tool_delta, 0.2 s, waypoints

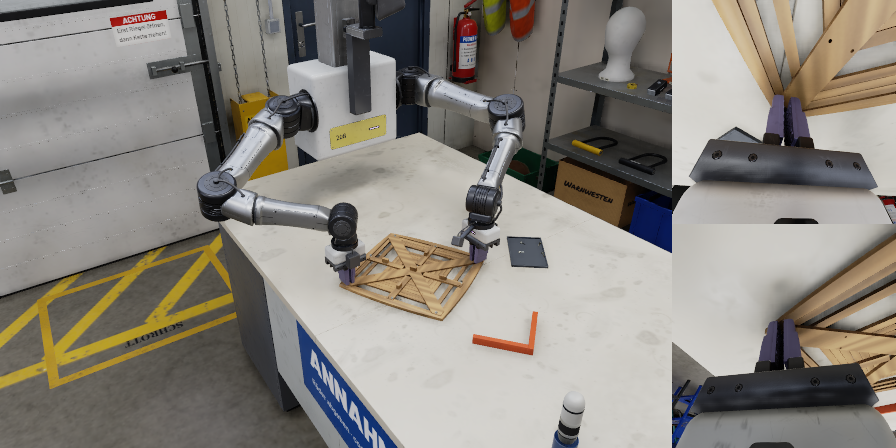R -26 870 1200, 0 100 0, 86 0 51, 5. L 337 870 1267, 0 100 0, -52 0 85, 6. Base. Camera 896, -3 51 86, 100 6 0

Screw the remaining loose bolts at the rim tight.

R499499500500500605501 L500500500500500605499 B500500500
